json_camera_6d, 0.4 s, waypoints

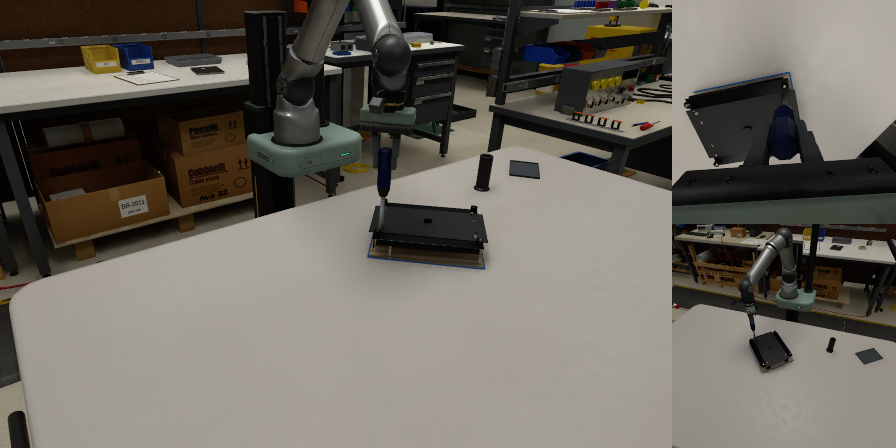R 108 -135 1046, -1 89 46, -96 -14 25, 29. Base. Camera 576, 1 -89 -46
{"arm": {"position": [0.108, -0.135, 1.046], "rotation": [-0.289, 0.434, -0.853, -0.957, -0.139, 0.254], "gripper": 0.029}, "base": [0.000, 0.000, 0.000]}

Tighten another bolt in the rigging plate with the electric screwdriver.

{"arm": {"position": [0.109, -0.130, 1.049], "rotation": [-0.288, 0.434, -0.854, -0.958, -0.141, 0.252], "gripper": 0.000}, "base": [0.000, 0.000, 0.000]}
